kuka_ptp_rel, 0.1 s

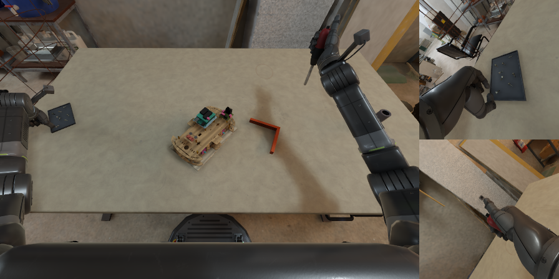R joints 41 43 -26 89 0 -27 139, 693 -336 302, 82 57 0, 57 -82 0, 0, tips 66 96 79, 21 43 85, 5 39 80, -11 39 78, -30 56 81. L joints 37 46 -2 53 16 -64 38, 510 677 28, 0 0 -100, -53 -85 0, 5, tips 18 -33 106, 18 -61 108, 6 -44 74, -10 -40 66, -21 -39 59. Torso joints 274. Base. Head 0 55. Camera 91 1 589, 53 0 -85, 0 -100 0

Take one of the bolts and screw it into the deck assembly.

L: PTP_REL {A1 0.01, A2 -0.19, A3 -0.04, A4 -0.99, A5 1.14, A6 1.67, A7 -2.19}
L: GRIP(5.1)
